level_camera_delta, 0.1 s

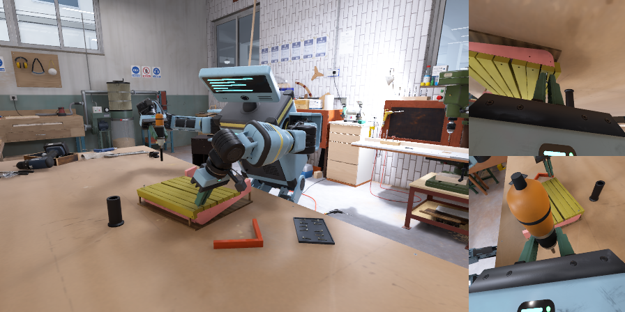R -324 167 1160, 48 57 -67, -81 -1 -58, 35. L -103 305 751, -41 86 30, -64 -3 -77, 6. Base. Camera 1153, 0 22 98, 100 0 0

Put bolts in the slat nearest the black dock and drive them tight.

R500499500500500500465 L501502499500500500494
